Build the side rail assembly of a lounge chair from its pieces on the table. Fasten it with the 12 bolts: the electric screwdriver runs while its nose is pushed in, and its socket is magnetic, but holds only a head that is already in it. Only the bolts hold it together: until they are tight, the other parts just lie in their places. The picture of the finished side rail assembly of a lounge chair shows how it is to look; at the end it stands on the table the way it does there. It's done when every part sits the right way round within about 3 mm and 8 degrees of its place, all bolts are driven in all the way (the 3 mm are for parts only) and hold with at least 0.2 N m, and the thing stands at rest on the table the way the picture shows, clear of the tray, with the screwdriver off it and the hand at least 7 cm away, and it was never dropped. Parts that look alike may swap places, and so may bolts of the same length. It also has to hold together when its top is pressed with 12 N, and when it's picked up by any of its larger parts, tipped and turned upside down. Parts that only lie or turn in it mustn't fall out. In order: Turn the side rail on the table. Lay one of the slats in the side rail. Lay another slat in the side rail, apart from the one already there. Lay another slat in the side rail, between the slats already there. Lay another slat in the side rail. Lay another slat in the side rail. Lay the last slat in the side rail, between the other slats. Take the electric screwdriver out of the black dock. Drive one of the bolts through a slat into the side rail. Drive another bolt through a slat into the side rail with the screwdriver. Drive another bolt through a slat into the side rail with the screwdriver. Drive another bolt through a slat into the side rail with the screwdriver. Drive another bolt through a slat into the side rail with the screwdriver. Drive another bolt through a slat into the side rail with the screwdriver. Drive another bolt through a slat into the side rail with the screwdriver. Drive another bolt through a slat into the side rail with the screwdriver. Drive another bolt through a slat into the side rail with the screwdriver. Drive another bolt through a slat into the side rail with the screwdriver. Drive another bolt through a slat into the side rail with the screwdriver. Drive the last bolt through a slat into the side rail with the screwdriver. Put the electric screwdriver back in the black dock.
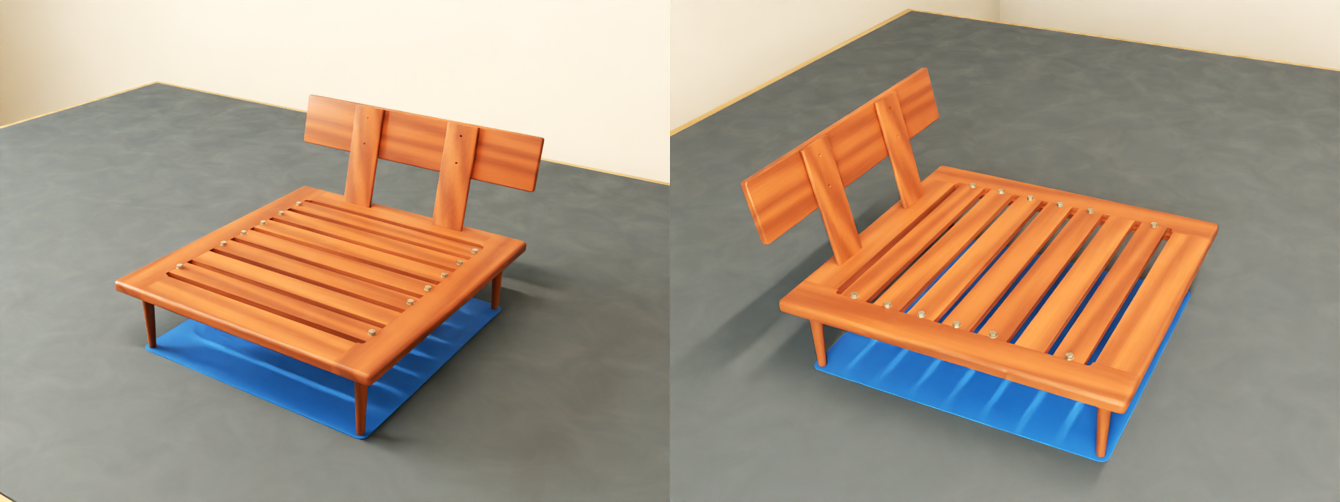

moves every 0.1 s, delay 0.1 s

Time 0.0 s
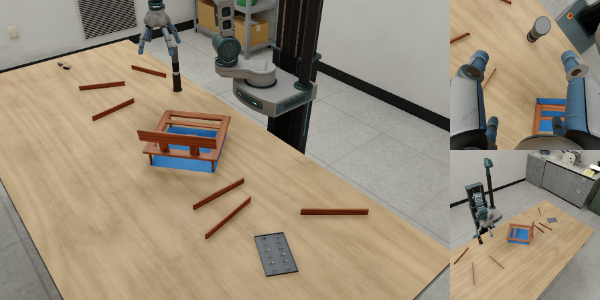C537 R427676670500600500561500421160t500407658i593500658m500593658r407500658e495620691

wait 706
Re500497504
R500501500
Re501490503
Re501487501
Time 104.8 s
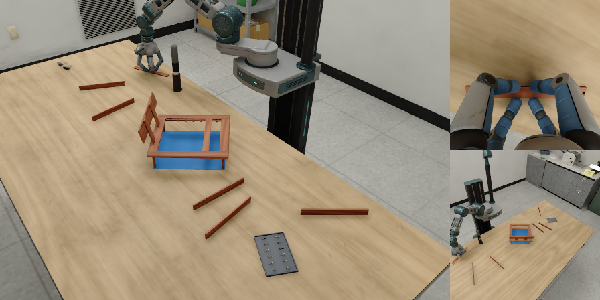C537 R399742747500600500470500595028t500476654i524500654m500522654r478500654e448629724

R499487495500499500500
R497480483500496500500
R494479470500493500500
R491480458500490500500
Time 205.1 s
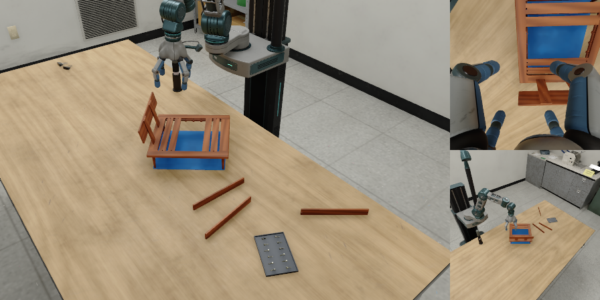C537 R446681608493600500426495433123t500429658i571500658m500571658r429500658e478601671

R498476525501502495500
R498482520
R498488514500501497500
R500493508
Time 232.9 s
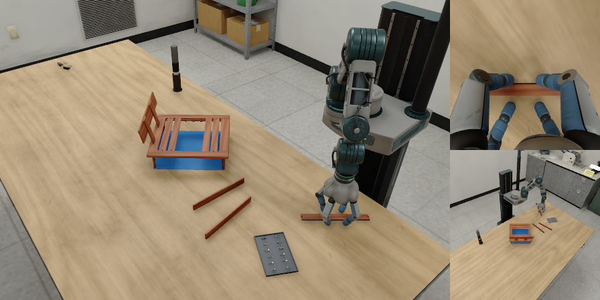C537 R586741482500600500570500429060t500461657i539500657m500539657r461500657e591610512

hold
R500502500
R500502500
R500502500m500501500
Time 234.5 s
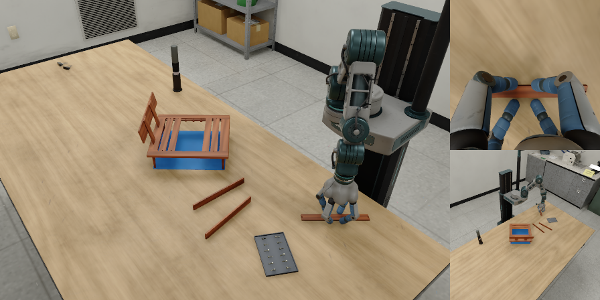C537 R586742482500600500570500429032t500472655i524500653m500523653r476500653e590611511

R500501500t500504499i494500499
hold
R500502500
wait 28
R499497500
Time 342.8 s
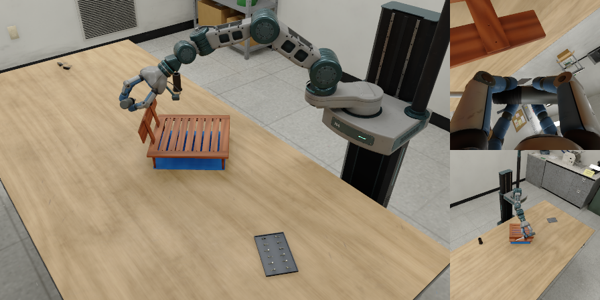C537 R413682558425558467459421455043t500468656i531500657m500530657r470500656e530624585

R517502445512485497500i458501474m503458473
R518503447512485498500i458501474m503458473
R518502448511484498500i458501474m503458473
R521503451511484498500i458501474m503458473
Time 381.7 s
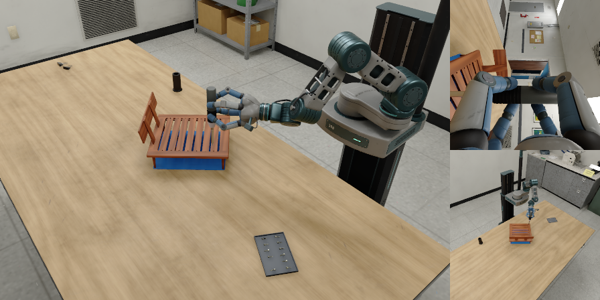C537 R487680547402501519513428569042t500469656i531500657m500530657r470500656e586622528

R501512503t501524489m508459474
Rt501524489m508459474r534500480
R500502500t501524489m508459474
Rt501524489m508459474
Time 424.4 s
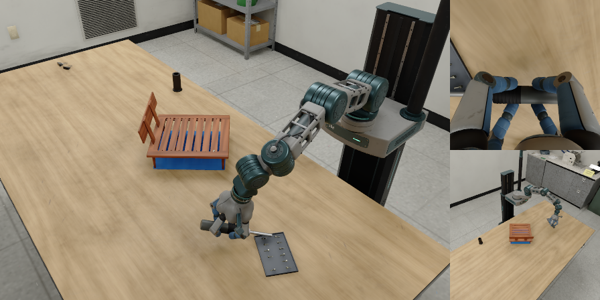C537 R497731459474595515432471567042t500469656i530500657m500530657r470500656e564642491

R503504501t501522490i459502474m511459474r532503482
R503504501t501522490i459502474m511459474r532503482e503504500
R502503500t501522490i459502475m511459474r532503482
R502501500t501522490i459502474m511459473r532503482
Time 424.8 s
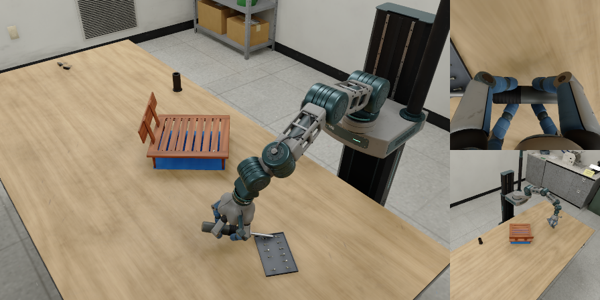C537 R498733459474595515431471566042t500469656i530500657m500530657r470500656e565643491

R501500500t501522490i459502474m511459473r532503481
Rt501522490i459502474m511459473r532503481
Rt501522490i459502474m511459473r532503482
Rt501522490i459502474m511459473r532503482
Rt501522490i459502474m511459473r532503482
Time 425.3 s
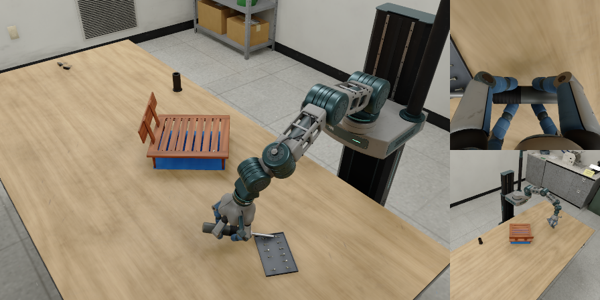C537 R498733459474595515431471566042t500469656i530500657m500530657r470500656e565643491

Rt501522490i459502474m511459473r532503482
Rt501522490i459502474m511459473r532503482
Rt501522490i459502474m511459473r532503482
Rt501522490i459502474m511459473r532503482
Rt501522490i459502474m511459473r532503482
Rt501522490i459502474m511459473r532503482
Rt501522490i459502474m511459473r532503482
Rt501522490i459502474m511459473r532503482
Rt501522490i459503474m511459473r532503482
R500501500t501522490i459503474m511459473r532503482
Rt501522490i459503474m511459473r532503482
Rt501522490i459503474m511459473r532503482
Rt501522490i459503474m511459473r532503482
Rt501522490i459503474m511459473r532503482
Rt501522490i459503474m511459473r532503482
Rt501522490i459503474m511459473r532503482
Rt501522490i459503474m511459473r532503482
Rt501522490i459503474m511459473r532503482
Rt501522490i459503474m511459473r532503482
Rt501522490i459503474m511459473r532503482
Rt501522490i459503474m511459473r532503482
Rt501522490i459503474m511459473r532503482
Rt501522490i459503474m511459473r532503482
R501499500t501522490i459503474m511459473r532503482
R502499500t501522490i459503474m511459473r532503482
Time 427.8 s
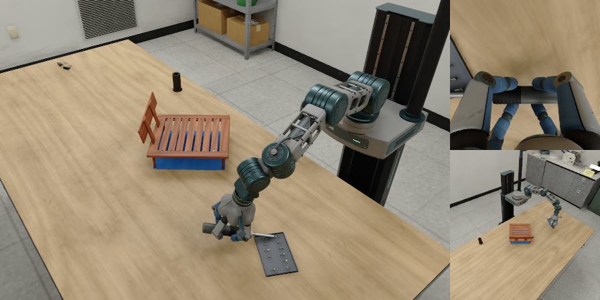C537 R498734459474596515431471566042t500469656i530500657m500530657r470500656e565643491

R503499500t501522490i459503474m511459473r532503482
R503499500t501522490i459503474m511459473r532503482
Rt501522490i459503474m511459473r532503482
R502500499t501522490i459503474m511459473r532503482
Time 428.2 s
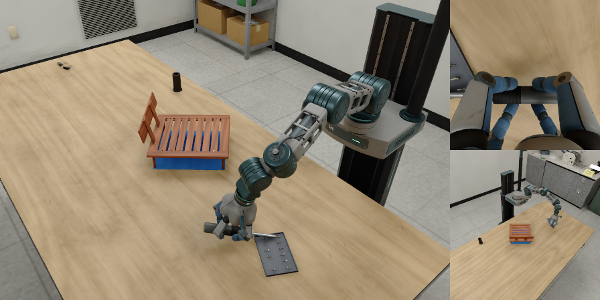C537 R499733459474596515431471566042t500469656i530500657m500530657r470500656e566643491

R503500499t501522490i459503474m511459473r532503482
R504499500t501522490i459503474m511459473r532503482
R504499501t501522490i459503474m511459473r532503482
R504499501t501522490i459503474m511459473r532503482
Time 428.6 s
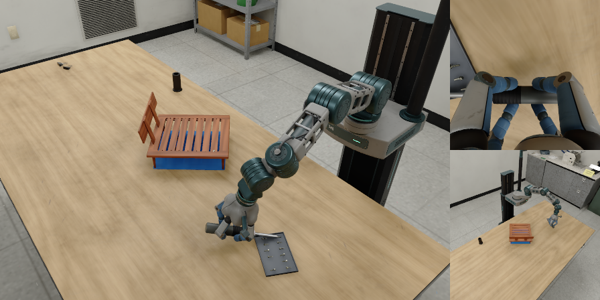C537 R501733459474596515431471566042t500469656i530500657m500530657r470500656e567642491

R506499500t501522490i459503474m511459473r532503482
R506499500t501522490i459503474m511459473r532503482
R504499500t501522490i459503474m511459473r532503482
R502500500t501522490i459503474m511459473r532503482
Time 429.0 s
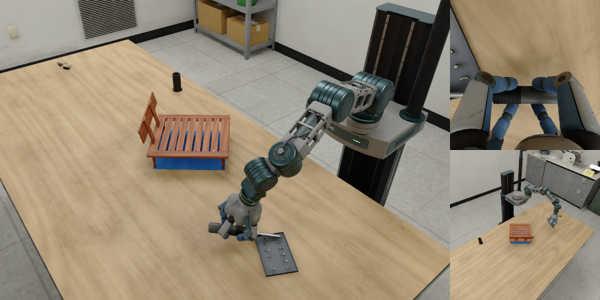C537 R503733459474595514431471566042t500469656i530500657m500530657r470500656e569641491

R502500500t501522490i459503474m511459473r532503482
R502500499502500501500t501522490i459503474m511459473r532503482
R501500499506501501500t501522490i459503474m511459473r532503482
R500500500502501501500t501522490i459503474m511459473r532503482
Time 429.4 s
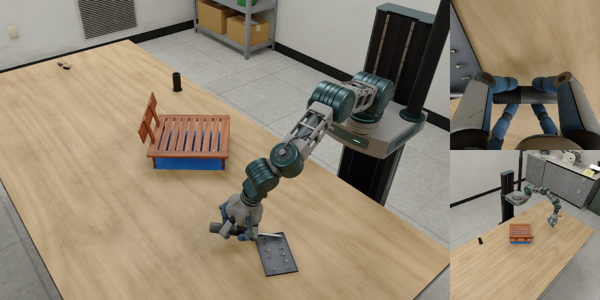C537 R503733459474595518431469565042t500469656i530500657m500530657r470500656e569642489

R499499502492498500500t501522490i459503474m511459473r531503482
R500497503490497500500t501522490i459503474m511459473r532503482
R501498501497499501500t501522490i459503474m511459473r531503482
R500499498502501501500t501522490i459503474m511459473r532503482
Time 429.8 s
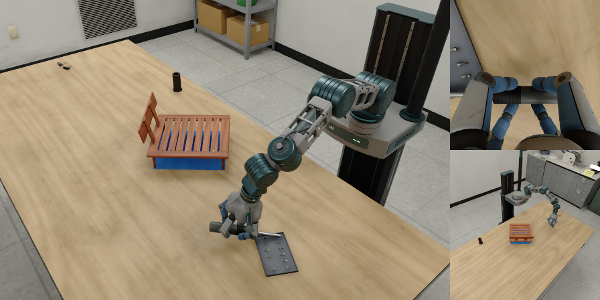C537 R503733460474596511430474566042t500469656i530500657m500530657r470500656e570638492

R499498499t501522490i459503474m511459473r532503482
R498495501t501522490i459503474m511459473r532503482
R499494500t501522490i459503474m511459473r532503482
R500494499t501522490i459503474m511459473r532503482
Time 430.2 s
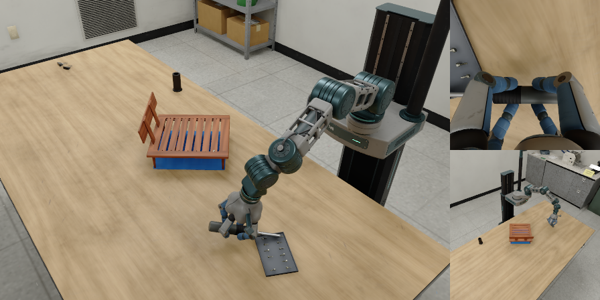C537 R503732460474596512431472566042t500469656i530500657m500530657r470500656e570639492

R500494500t501522490i459503474m511459473r532503482
R500494501t501522490i459503474m511459473r532503482
Rt501522490i459503474m511459473r532503482
Rt501522490i459503474m511459473r532503483
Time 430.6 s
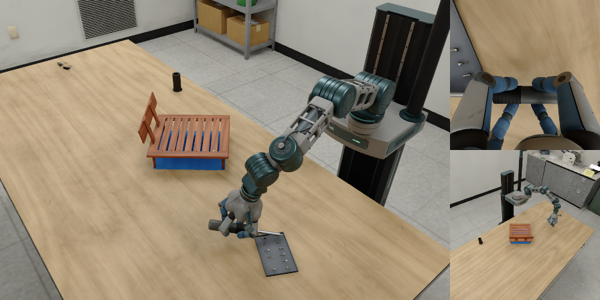C537 R503730460473596512431472566042t500469656i530500657m500530657r470500656e570638492

Rt501522490i459503474m511459473r532503483
Rt501522490i459503474m511459473r532503482
Rt501522490i459503474m511459473r532503482
Rt501522490i459503474m511459473r532503482
Rt501522490i459503474m511459473r532503482
Rt501522490i459503474m511459473r532503482
Rt501522490i459503474m511459473r532503482
R500499500t501522490i459503474m511459473r532503482
Rt501522490i459503474m511459473r532503482
Rt501522490i459503474m511459473r532503482
Rt501522490i459503474m511459473r532503482
Rt501522490i459503474m511459473r532503482
Rt501522490i459503474m511459473r532503482
Rt501522490i459503474m511459473r532503482
Rt501522490i459503474m511459473r532503482
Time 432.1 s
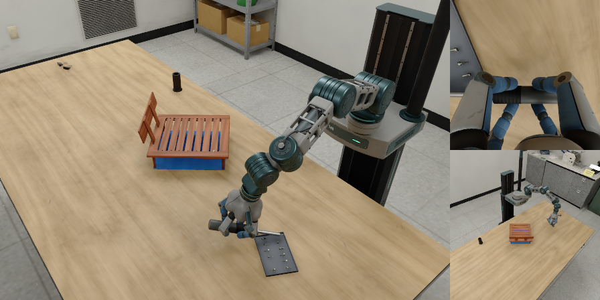C537 R503731460473596512431472566042t500469656i530500657m500530657r470500656e570638492

Rt501522490i459503474m511459473r532503482
Rt501522490i459503474m511459473r532503482
Rt501522490i459503474m511459473r532503483
Rt501522490i459503474m511459473r532503483
Rt501522490i459503474m511459473r532503482
Rt501522490i459503474m511459473r532503482
Rt501522490i459503474m511459473r532503482
Rt501522490i459503474m511459473r532503483
Rt501522490i459503474m511459473r532503483
Rt501522490i459503474m511459473r532503482
Rt501522490i459503474m511459473r532503482
R500498501t501522490i459503474m511459473r532503482
R501491502t501522490i459503474m511459473r532503483
R501483504501500501500t501522490i459503474m511459473r532503483
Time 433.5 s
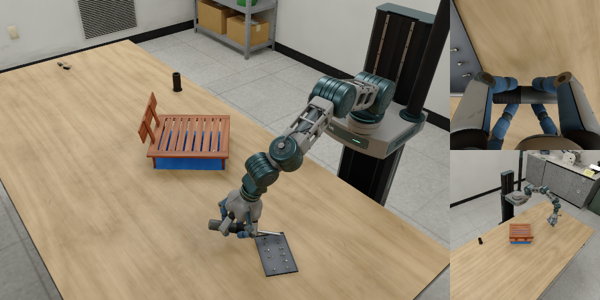C537 R503730460473596512431472566042t500469656i530500657m500530657r470500656e570637492

R501478515501501504500t501522490i459503474m511459473r532503482
R499476528502503507500t501522490i459503474m511459473r532503482
R497476541502504510500t501522490i459503474m511459473r532503483
R494476547503505512500t501522490i459503474m511459473r532503483e521477518
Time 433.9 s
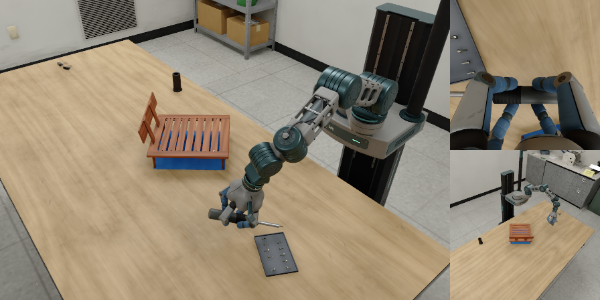C537 R502721468467593515435466567042t500469656i530500657m500530657r470500656e576627497

R495477551503505513500t501522490i459503474m511459473r532504483
R498477552504505514500t501522490i459503474m511459473r532504482
R497477553504505514500t501522490i459503474m511459473r532504482
R496478552504505513500t501522490i459503474m511459473r532504482
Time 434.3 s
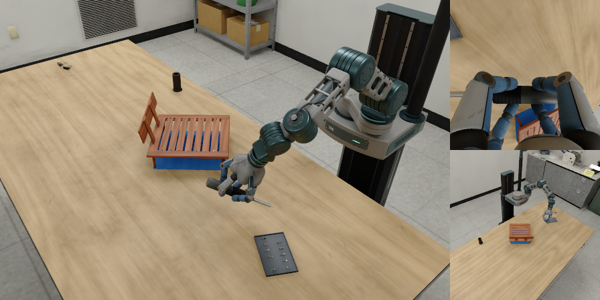C537 R500713487452586520445453570042t500469656i530500657m500530657r470500656e583620503

R496479551503506513500t501522490i459503474m511459473r532504483
R497480551503506514500t501522490i459503474m511459473r532504483
R497479551503505514500t501522490i459503474m511459473r532504482
R496479552504505514500t501522490i459503474m511459473r532504482
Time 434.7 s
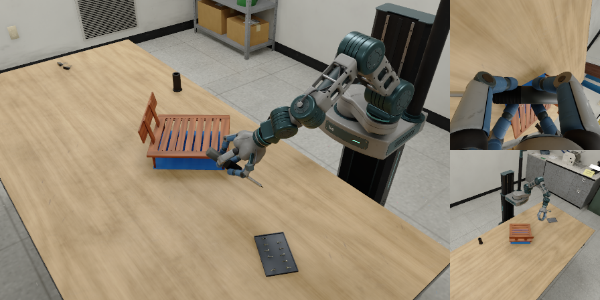C537 R498704508438574528461441571042t500469656i530500657m500530657r470500656e589614511

R495479551504505513500t501522490i459503474m511459473r532504482
R495480550503505513500t501522490i459503474m511459473r532504483
R495480551503505514500t501522490i459503474m511459473r532504483
R496480552503506514500t501522490i459503474m511459473r532504482
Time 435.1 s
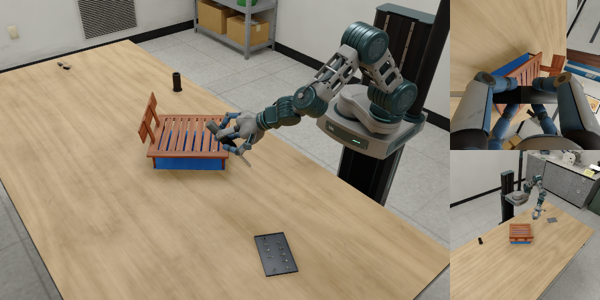C537 R496694533426557536481431570042t500469656i530500657m500530657r470500656e592610520

R496480553503506513500t501522490i459503474m511459473r532504482e500500517
R496480555503505513500t501522490i459503474m511459473r532504482
R495480555504505514500t501522490i459503474m511459473r532504483
R494479554504505514500t501522490i459503474m511459473r532504483
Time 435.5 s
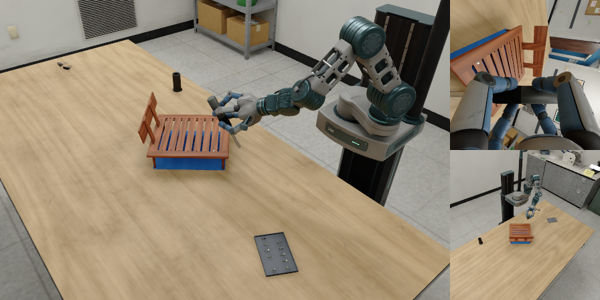C537 R494686555419539544500426567042t500469656i530500657m500530657r470500656e591609528

R495483553503505514500t501522490i459503474m511458473r532504482
R495485554503505514500t501522490i459503474m511458473r532504482e485510519
R496491555503506514500t501522491i459503475m511459473r532504483
R497496554503505514500t501522491i459503475m511459473r532504483
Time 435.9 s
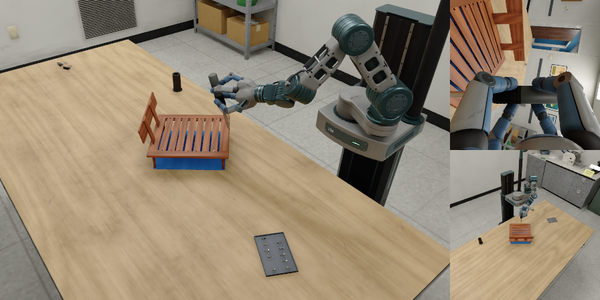C537 R491679575417523550518425564041t500469656i530500657m500530657r470500656e587611533

R496504550503505513500t501522491i459503475m511458473r532504483
R494508543503504512500t501522490i459503474m511459473r532504483
R496512530502503508500t501522490i459503474m511459473r532504483
R497514517501502505500t501522490i459503474m511459473r532504483
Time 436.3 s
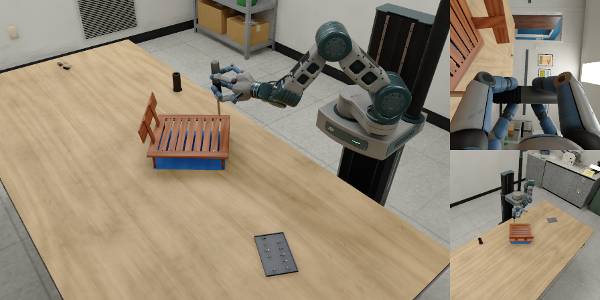C537 R489680598418503557538428558042t500469656i530500657m500530657r470500656e573623543

R499512507501501503500t501522490i459503474m511459473r532504483
R501511502t501522490i459503474m511459473r532504483
R501506500t501522490i459503474m511459473r532504483
Rt501522490i459503474m511459473r532504483
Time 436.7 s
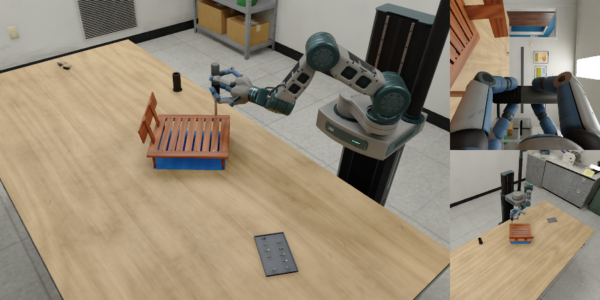C537 R489685601419500558541429557042t500469656i530500657m500530657r470500656e570629544

Rt501522490i459503474m511459473r531504483
Rt501522490i459503474m511459473r531504483
Rt501522490i459503474m511459473r532504483
Rt501522490i459503474m511459473r532504483
Rt501522490i459504474m511459473r532504483
Rt501522490i459504474m511459473r531504483
Rt501522490i459504474m511459473r531504483
Rt501522490i459504474m511459473r531504483
Rt501522490i459504474m511459473r532504483
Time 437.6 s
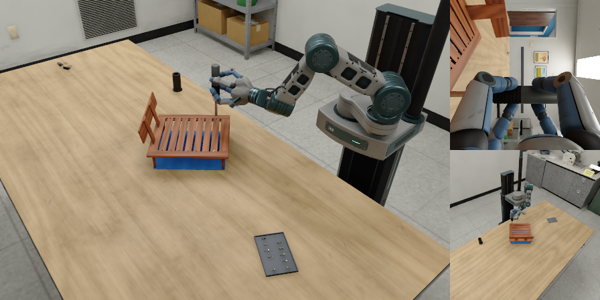C537 R489685601419500558541429557042t500469656i530500657m500530657r470500656e570629544

Rt501522490i459504474m511459473r532504483
Rt501522490i459504474m511459473r531504483
Rt501522490i459504474m511459473r531504483
Rt501522490i459504474m511459473r531504483
Rt501522490i459504474m511459473r531504483
Rt501522490i459504474m511459473r531504483
Rt501522490i459504474m511459473r531504483
Rt501522490i459504474m511459473r531504483
Rt501522490i459504474m511459473r531504483
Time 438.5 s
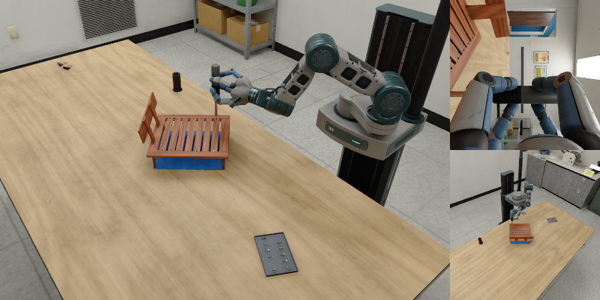C537 R489685601419500558541429557042t500469656i530500657m500530657r470500656e570629544

Rt501522490i459504474m511459473r531504483
Rt501522490i459504474m511459473r531504483
Rt501522490i459504474m511459473r531504483
Rt501522490i459504474m511459473r531504483
Rt501522490i459504474m511459473r531504483
Rt501522490i459504474m511459473r531504483
Rt501522490i459504474m511459473r531504483
R501500500t501522490i459504474m511459473r531504483
R501501499t501522490i459504474m511459473r531504483
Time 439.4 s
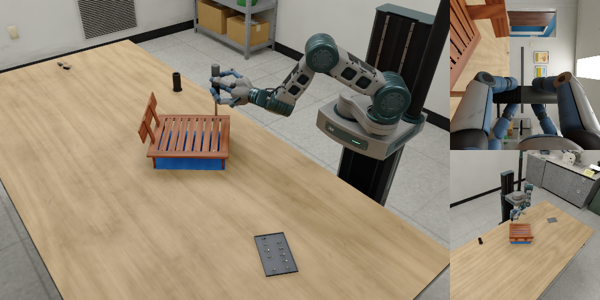C537 R489685601419500558541429557042t500469656i530500657m500530657r470500656e570629544

R500502499t501522490i459504475m511459473r531504483
R500501500t501522490i459504475m511459473r531504483
Rt501522490i459504474m511459473r531504483
R501500500t501522490i459504474m511459473r531504483
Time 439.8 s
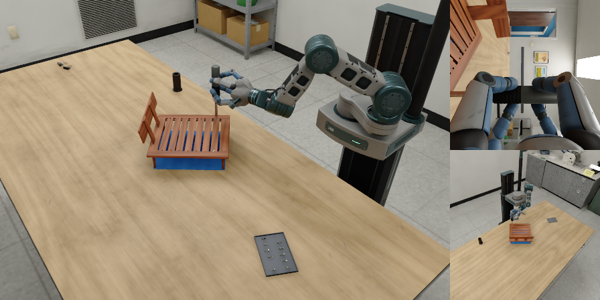C537 R489686601419500558541429557042t500469656i530500657m500530657r470500656e570630544

R500501500t501522490i459504474m511459473r531504483
R500502500t501522490i459504475m511459473r531504483
Rt501522490i459504475m511459473r531504483
R500501500t501522490i459504475m511459473r531504483
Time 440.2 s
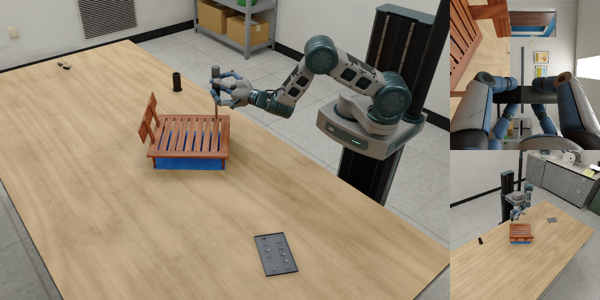C537 R489687601419500558541429557042t500469656i530500657m500530657r470500656e570631544

R500501500t501522490i459504474m511459473r531504483
R500501500t501522490i459504474m511459473r531504483
R500501500t501522490i459504474m511459473r531504483
Rt501522490i459504475m511459473r531504483
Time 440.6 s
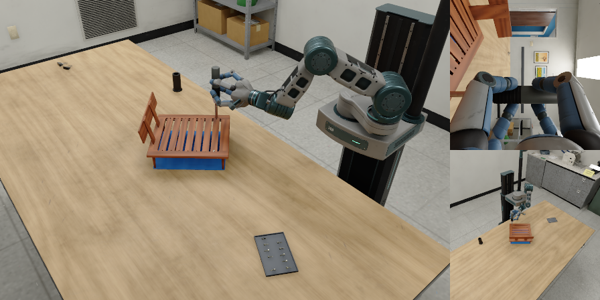C537 R489688601419500558541429557042t500469656i530500657m500530657r470500656e570631544

R501501500t501522490i459504475m511459473r531504483
R502501500t501522490i459504475m511459473r531504483
R501501501t501522490i459504474m511459473r531504483
R498501501t501522490i459504474m511459473r531504483
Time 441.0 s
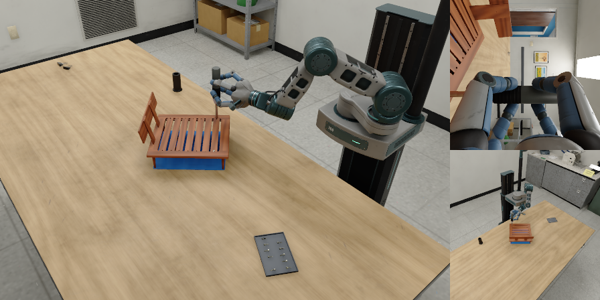C537 R490688601419500558541429557042t500469656i530500657m500530657r470500656e569632544

R498501500t501522490i459504474m511459473r531504483
R501501498t501522490i459504474m511459473r531504483
R500500500t501521490i459504474m511459473r531504483
R500500501t501522490i459504475m511459473r531504483
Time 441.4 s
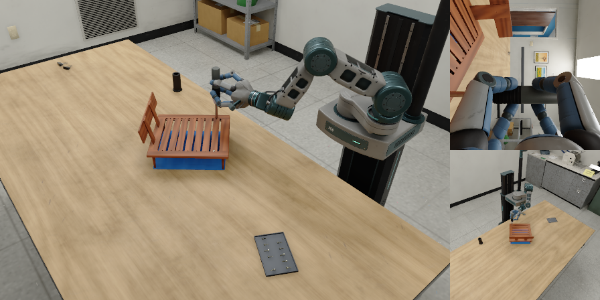C537 R490688601419500558541429557041t500469656i530500657m500530657r470500656e569632544

Rt501522490i459504475m511459473r531504483
Rt501521490i459504474m511459473r531504483
Rt501521490i459504474m511459473r531504483
Rt501521490i459504474m511459473r531504483
Rt501521490i459504474m511459473r531504483
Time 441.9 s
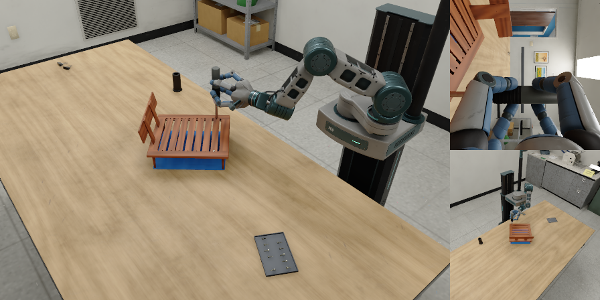C537 R489688601419500558541429557041t500469656i530500657m500530657r470500656e569632544

Rt501521490i459504474m511459473r531504483
Rt501521490i459504474m511459473r531504483
Rt501521490i459504474m511458473r531504483
Rt501521490i459504474m511458473r531504483
Rt501521491i459504475m511458473r531504483
Rt501521491i459504475m511458473r531504483
Rt501521491i459504475m511458473r531504483
Rt501521490i459504474m511458473r531504483
Rt501521490i459504474m511459473r531504483
Rt501521490i459504474m511458473r531505483
Rt501521491i459504475m511458473r531505483
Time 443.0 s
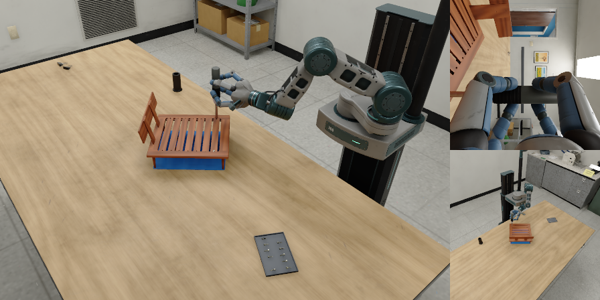C537 R489688601419500558541429557041t500469656i530500657m500530657r470500656e569632544

Rt501521491i459504475m511458473r531505483
Rt501521491i459504475m511458473r531505483
Rt501521490i459504474m511458473r531505483
Rt501521490i459504474m511458473r531505483
Rt501521491i459504475m511458473r531505483
Rt501521491i459504475m511458473r531505483
Rt501521491i459504475m511458473r531505483
Rt501521490i459504474m511458473r531505483
Rt501521490i459504474m511458473r531505483
Rt501521491i459504475m511458473r531505483
Rt501521491i459504475m511458473r531505483
Rt501521491i459504475m511458473r531505483
R500501500t501521491i459504475m511458473r531505483
R500502500t501521491i459504475m511458473r531505483
R500503500t501521490i459504474m511458473r531505483
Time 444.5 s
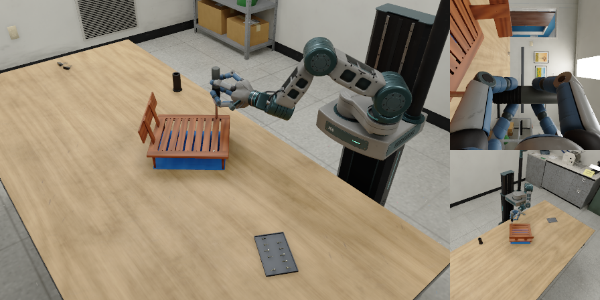C537 R489688601419500558541429557041t500469656i530500657m500530657r470500656e569632544

R500503500t501521490i459504474m511458473r531505483
R500503500t501521491i459504475m511458473r531505483
R500504500t501521491i459504475m511458473r531505483
Rt501521491i459504475m511458473r531505483
